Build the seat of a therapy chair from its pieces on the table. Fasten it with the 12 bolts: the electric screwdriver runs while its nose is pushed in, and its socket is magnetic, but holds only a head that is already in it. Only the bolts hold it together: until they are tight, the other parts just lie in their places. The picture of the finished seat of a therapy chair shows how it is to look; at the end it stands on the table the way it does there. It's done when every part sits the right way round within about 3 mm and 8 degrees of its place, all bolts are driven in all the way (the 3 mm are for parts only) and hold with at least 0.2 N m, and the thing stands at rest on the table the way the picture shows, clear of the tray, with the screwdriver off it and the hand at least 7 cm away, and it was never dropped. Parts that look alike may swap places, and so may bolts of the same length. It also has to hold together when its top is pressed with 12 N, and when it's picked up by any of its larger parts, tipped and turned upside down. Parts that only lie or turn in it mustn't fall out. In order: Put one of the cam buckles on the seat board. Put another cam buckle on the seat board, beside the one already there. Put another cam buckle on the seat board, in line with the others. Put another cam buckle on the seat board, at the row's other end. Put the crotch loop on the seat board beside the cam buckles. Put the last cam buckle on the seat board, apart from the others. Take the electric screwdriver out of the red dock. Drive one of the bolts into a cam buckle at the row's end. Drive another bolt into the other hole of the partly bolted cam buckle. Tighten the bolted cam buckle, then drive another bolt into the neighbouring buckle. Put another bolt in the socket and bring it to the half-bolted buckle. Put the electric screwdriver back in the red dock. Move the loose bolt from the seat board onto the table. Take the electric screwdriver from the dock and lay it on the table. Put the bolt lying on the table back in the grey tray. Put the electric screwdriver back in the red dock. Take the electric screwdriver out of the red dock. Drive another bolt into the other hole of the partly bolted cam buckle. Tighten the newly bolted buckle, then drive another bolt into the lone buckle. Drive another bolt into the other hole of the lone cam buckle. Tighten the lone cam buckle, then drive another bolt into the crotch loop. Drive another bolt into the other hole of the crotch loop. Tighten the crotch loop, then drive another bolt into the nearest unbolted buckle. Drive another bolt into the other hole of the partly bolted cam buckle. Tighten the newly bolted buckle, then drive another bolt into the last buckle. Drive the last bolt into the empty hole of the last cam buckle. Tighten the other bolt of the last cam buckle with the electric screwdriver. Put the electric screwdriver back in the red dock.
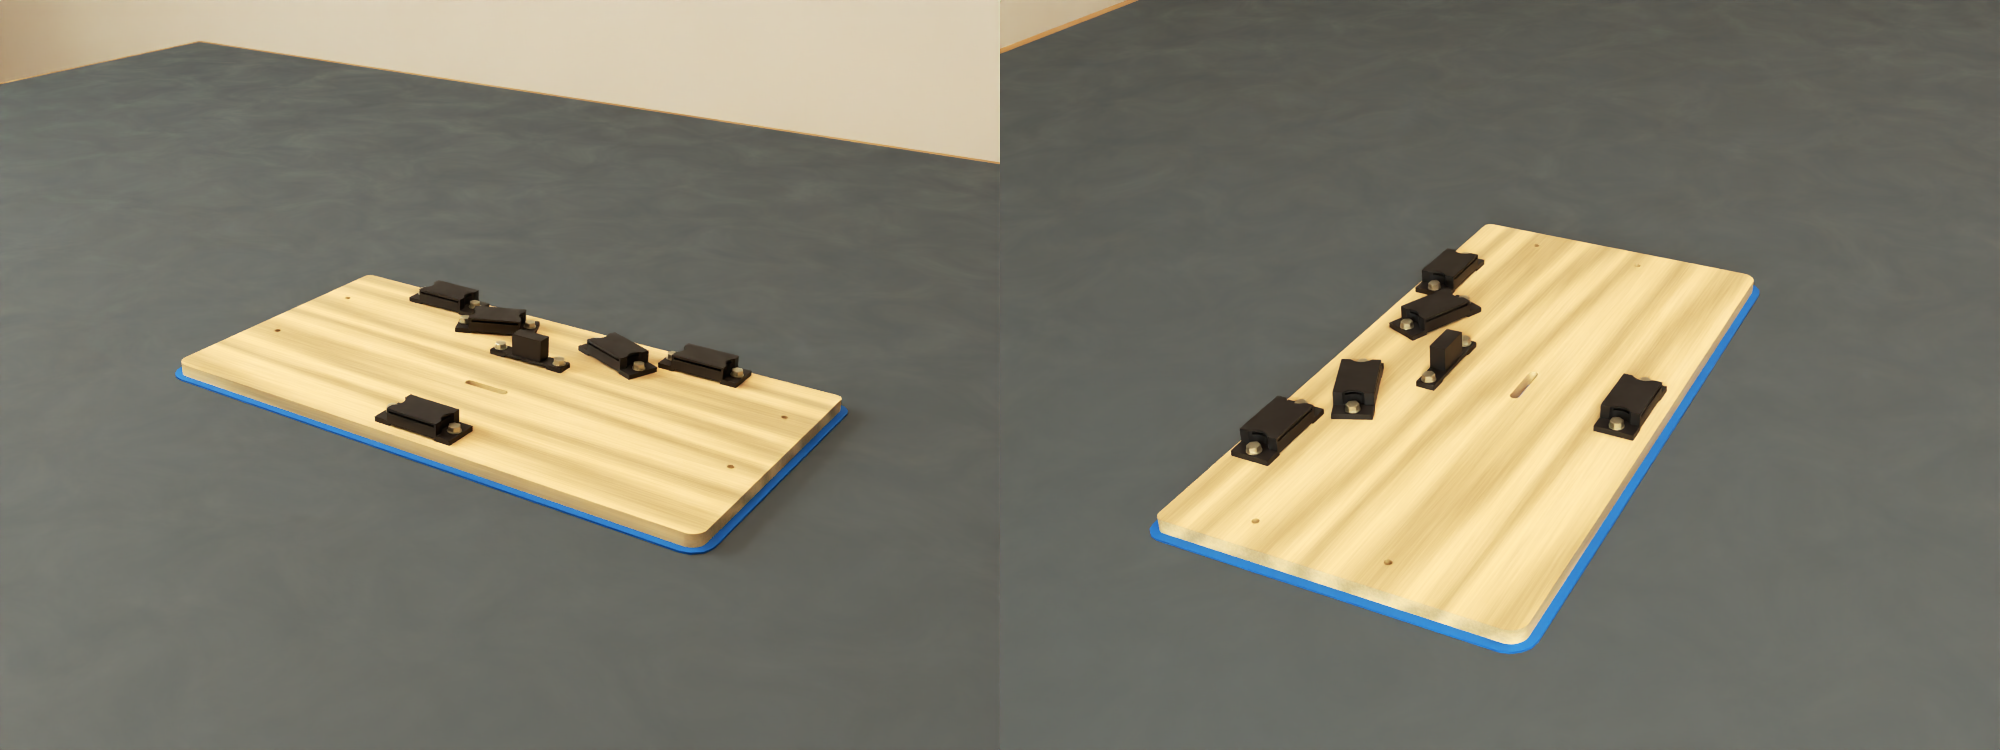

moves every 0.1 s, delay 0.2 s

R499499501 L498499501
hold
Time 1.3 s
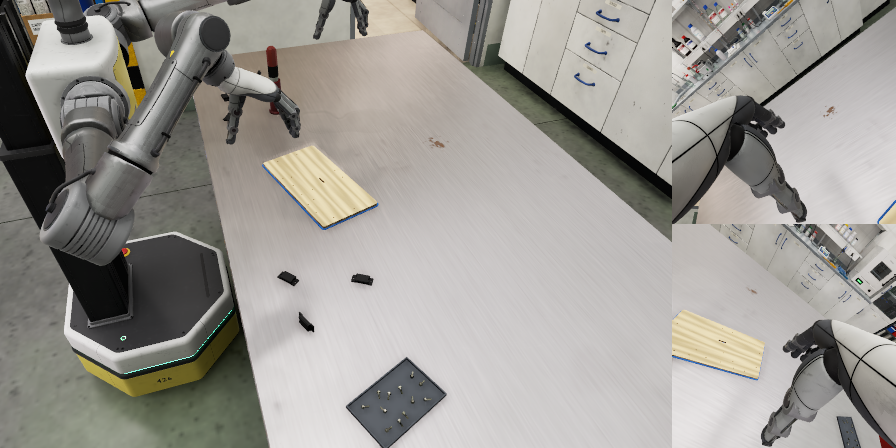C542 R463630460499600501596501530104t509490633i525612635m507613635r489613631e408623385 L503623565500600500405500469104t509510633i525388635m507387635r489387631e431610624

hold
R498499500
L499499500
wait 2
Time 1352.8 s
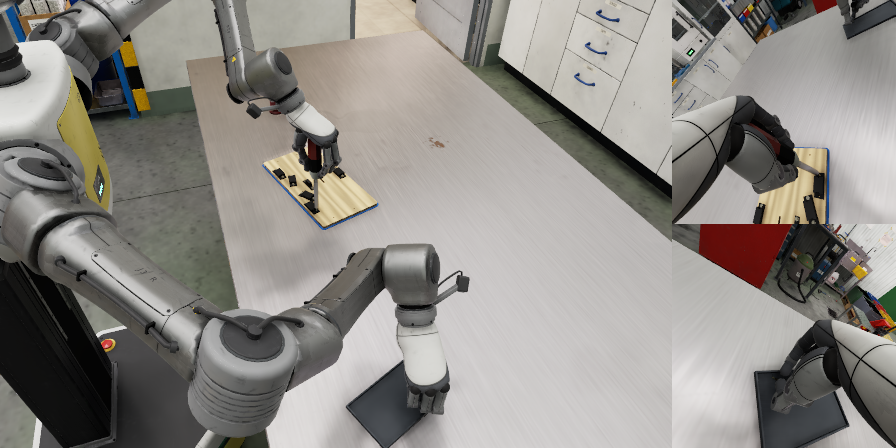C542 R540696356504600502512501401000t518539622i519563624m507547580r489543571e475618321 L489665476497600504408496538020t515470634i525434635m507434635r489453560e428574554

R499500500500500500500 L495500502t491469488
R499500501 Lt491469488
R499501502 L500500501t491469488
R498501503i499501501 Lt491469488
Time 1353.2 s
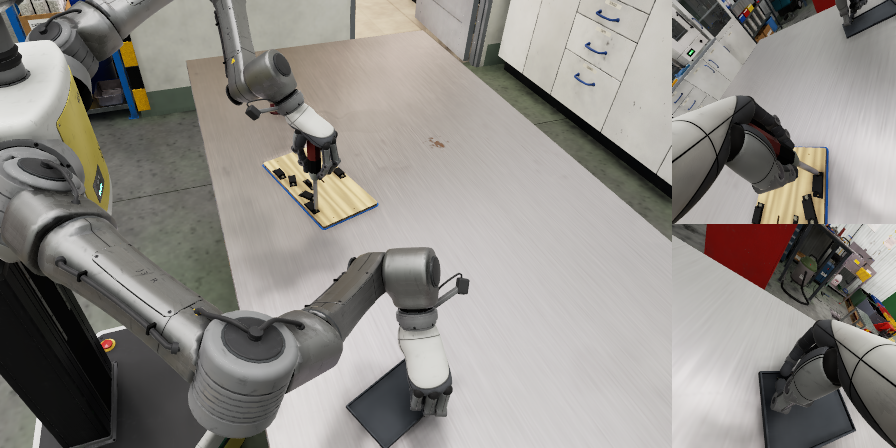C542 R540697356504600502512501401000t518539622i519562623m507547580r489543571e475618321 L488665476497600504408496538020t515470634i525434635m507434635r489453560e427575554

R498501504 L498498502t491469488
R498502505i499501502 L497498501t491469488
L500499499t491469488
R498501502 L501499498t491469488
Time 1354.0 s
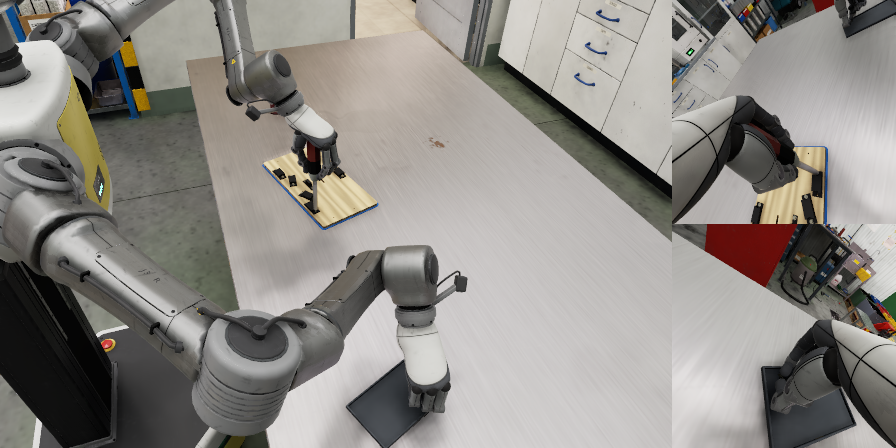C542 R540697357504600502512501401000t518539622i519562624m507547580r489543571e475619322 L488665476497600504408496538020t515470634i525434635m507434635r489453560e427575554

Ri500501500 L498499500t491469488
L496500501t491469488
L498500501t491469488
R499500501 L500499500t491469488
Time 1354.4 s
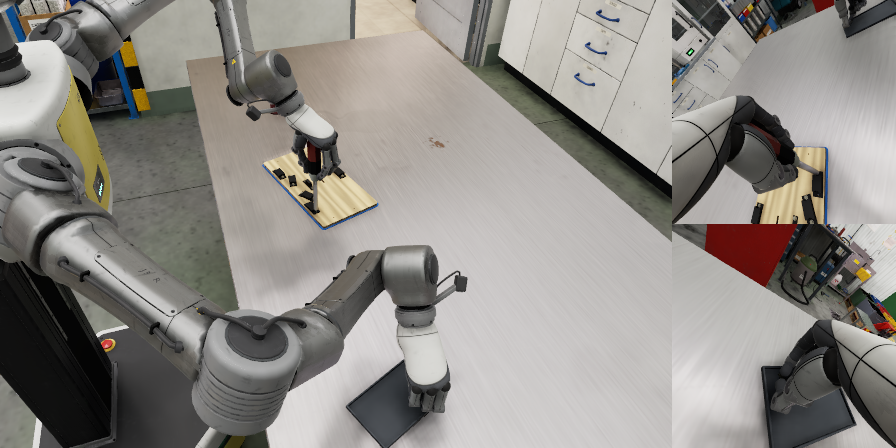C542 R540697357504600502512501401000t518539622i519562624m507547580r489543571e475619322 L488666476497600504408496538020t515470634i525434635m507434635r489453560e428576554

Lt491469488
Lt491469488
Lt491469488
Lt491469488
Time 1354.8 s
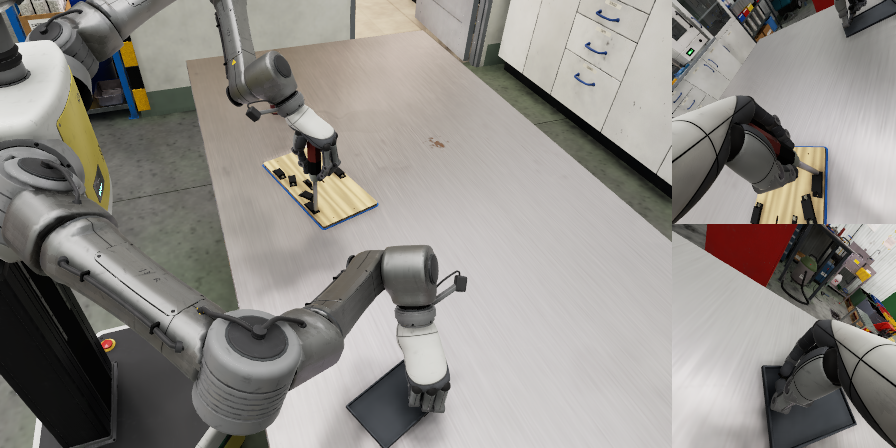C542 R540697358504600502512501401000t518539622i519562624m507547580r489543571e475619322 L488666476497600504408496538020t515470634i525434635m507434635r489453560e428576554

Lt491469488
Lt491469488
Lt491469488
Lt491469488
Lt491469488
Ri499500501 Lt491469488
Lt491469488
Lt491469488
Lt491469488
Lt491469488
Lt491469488
Lt491469488
Lt491469488
Lt491469488
Lt491469488
Ri499501500 Lt491469488
Lt491469488
Lt491469488
Ri499501501 Lt491469488
Lt491469488
Lt491469488
Lt491469488
Lt491469488
Lt491469488
Rt500501500i500499500 Lt491469488
R499501500t501504500i501495500 L500499500t491469488
R499502500 L501500498t491469488
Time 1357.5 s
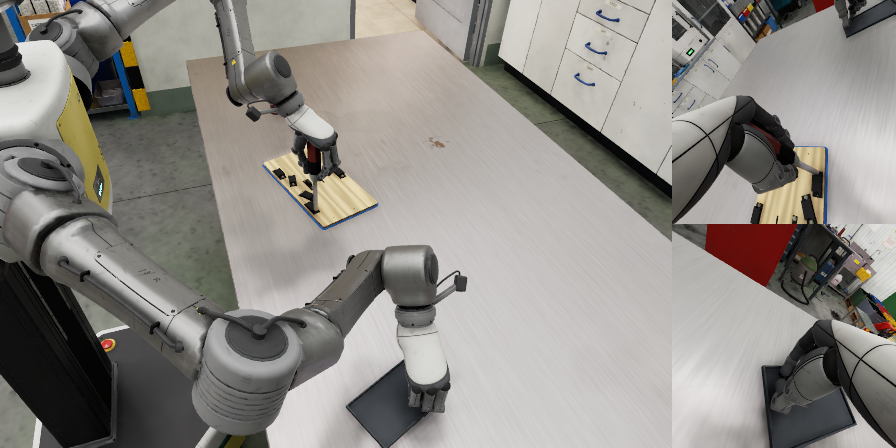C542 R540697358504600502512501401000t518539622i519562624m507547580r489543571e475619322 L488666476497600504408496538020t515470634i525434635m507434635r489453560e428576554

Rt501504500 L500501498t491469488e504500496
Rt500501500i499500500 L499501500t491469488
Rt500504499i500497499m500500498r500500498 L497500502t491469488
Ri500496499m500500496r500500497 L496500503t491469488
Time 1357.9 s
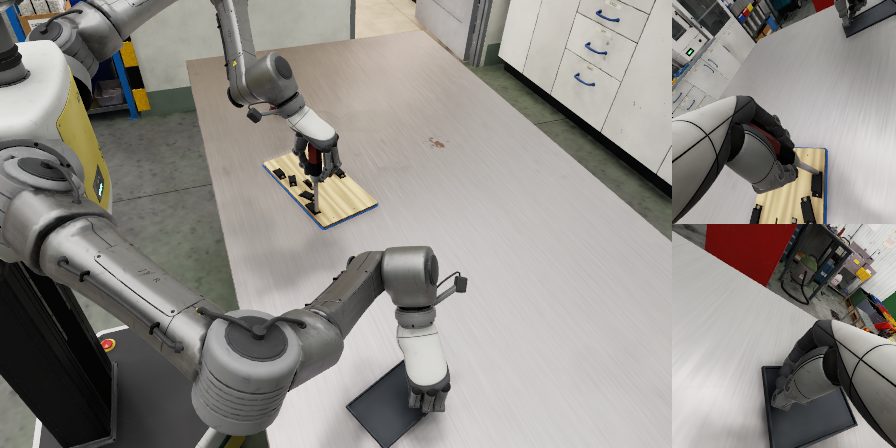C542 R540698357504600502512501401000t518543622i520558623m507547580r489543571e475619322 L489666475497600504408496538020t515470634i525434635m507434635r489453560e429575553

Rt500504499r500500497 L499500502t491469488
Rm500500497r500500497 L502500500t491469488
Rt500504499m500500497r500500497 L500500501t491469488
Rm500500497r500500497 L497500502t491469488
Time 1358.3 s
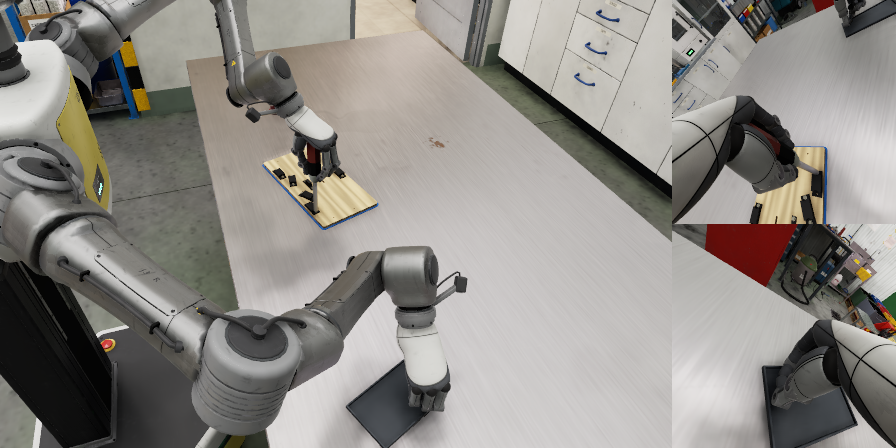C542 R540698357504600502512501401000t519544622i520556623m507547576r490543568e475619322 L489667476497600504408496538020t515470634i525434635m507434635r489453560e428576554

Rm500500497r500500497 L498500500500500499500t491469488
Rm500500497r500501497 L500500497t491469488
Rm500500497 L498500498t491469488
Rt500504498m500501498 L496500500t491468488
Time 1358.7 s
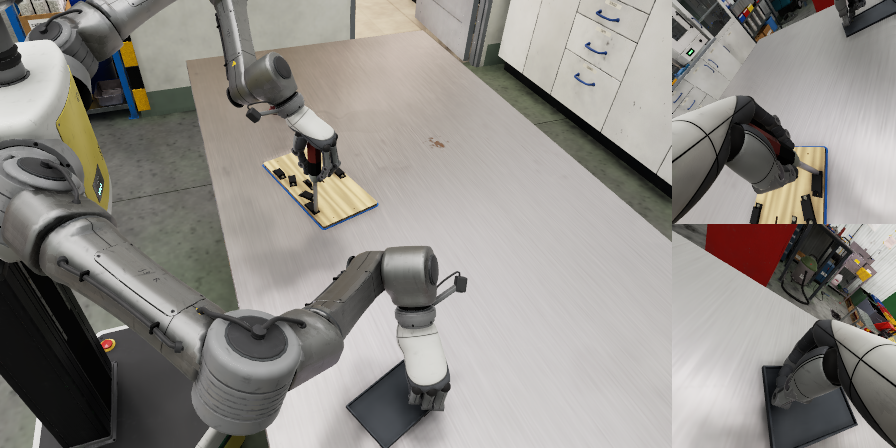C542 R540698358504600502512501401000t519544622i520556623m507547572r490543564e475619322 L489667476498600504408496538020t515470634i525435635m507434635r489453560e429576554

Rr500501499 L499500501t491469488
Rm500501499 L502500500t491469488
Rr499501499 L500501500t491469488i498514494
L497501502t491468488
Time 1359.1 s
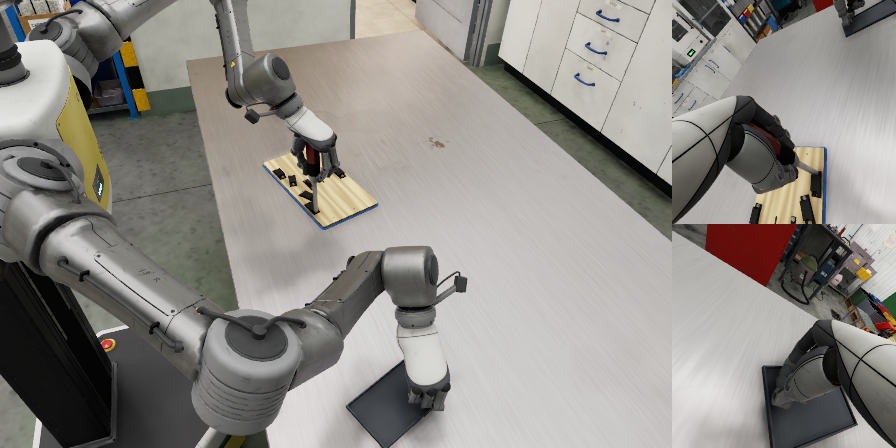C542 R540698357504600502512501401000t519544622i520556623m507548570r489545562e475619322 L489667475498600505408496538020t515470634i525435635m507434635r489453560e429576554

Lt491468488
L499501501t491469488
L500502500t491469488
L500503500t491469488
